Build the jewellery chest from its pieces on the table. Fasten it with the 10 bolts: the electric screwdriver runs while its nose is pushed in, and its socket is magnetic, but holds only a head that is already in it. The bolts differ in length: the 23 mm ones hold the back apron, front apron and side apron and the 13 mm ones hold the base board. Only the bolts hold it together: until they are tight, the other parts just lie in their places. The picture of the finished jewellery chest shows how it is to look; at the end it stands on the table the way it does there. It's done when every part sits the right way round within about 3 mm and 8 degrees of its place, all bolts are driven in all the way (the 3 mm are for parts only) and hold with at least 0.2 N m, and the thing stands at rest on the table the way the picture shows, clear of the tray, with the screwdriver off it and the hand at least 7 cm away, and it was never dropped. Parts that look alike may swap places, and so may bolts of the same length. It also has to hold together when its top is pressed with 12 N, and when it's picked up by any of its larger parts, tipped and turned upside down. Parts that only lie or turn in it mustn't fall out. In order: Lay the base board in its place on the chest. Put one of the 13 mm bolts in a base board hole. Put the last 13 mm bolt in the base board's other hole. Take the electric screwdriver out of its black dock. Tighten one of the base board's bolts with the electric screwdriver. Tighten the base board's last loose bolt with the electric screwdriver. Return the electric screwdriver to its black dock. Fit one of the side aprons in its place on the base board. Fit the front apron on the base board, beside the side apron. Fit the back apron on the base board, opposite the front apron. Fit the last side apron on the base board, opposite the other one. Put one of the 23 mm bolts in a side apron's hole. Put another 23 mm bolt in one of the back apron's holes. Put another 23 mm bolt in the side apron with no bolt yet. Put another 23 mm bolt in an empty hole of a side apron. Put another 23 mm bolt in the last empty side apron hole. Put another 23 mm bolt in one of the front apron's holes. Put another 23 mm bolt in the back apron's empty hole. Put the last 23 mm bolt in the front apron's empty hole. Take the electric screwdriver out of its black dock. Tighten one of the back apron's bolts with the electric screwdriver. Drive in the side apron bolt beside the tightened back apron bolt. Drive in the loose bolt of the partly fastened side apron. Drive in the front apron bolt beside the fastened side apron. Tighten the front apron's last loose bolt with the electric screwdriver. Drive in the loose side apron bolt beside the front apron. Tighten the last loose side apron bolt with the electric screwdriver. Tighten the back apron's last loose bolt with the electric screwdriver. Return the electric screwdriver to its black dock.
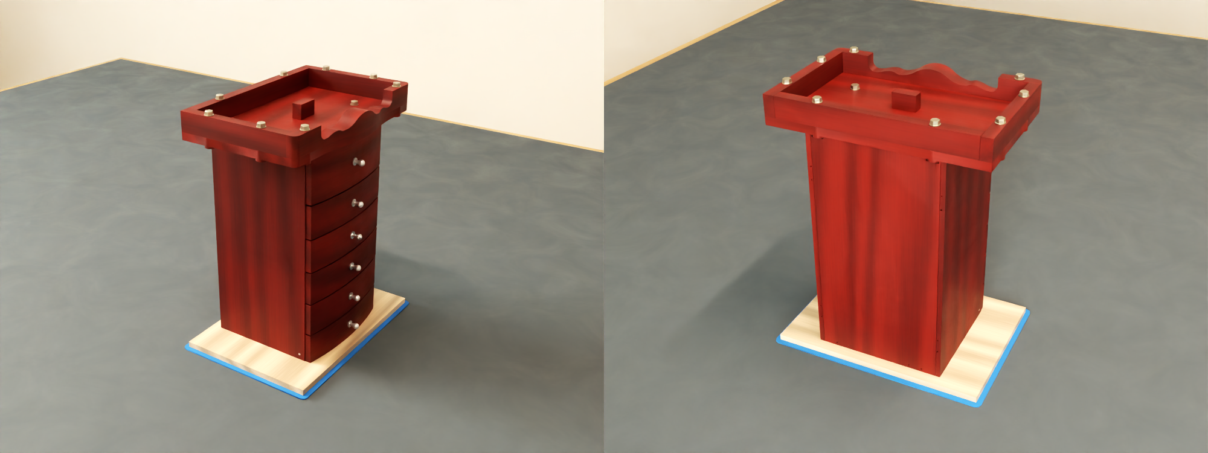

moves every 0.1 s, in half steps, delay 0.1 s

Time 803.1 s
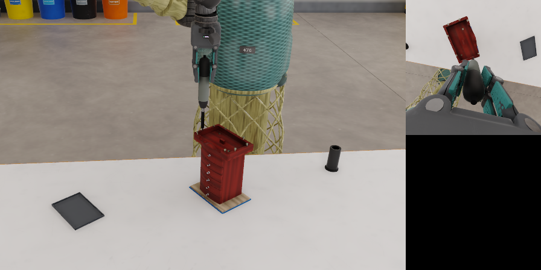C529 R504616550500600499400500495030e401552611

R500494500
hold
hold
R502498500
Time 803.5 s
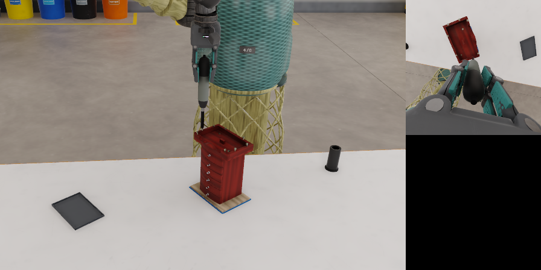C529 R504616550500600500400500495030e401551611

hold
hold
R500500502
hold
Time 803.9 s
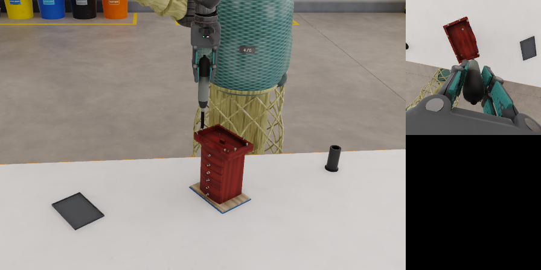C529 R504616549500600499400500495030e401551611

hold
hold
R502500500
hold
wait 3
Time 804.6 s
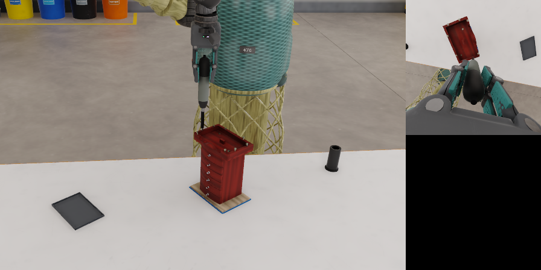C529 R504616550499600499400499495030e401551611

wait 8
R500498500
R500496500
R502494502
hold
R502496502
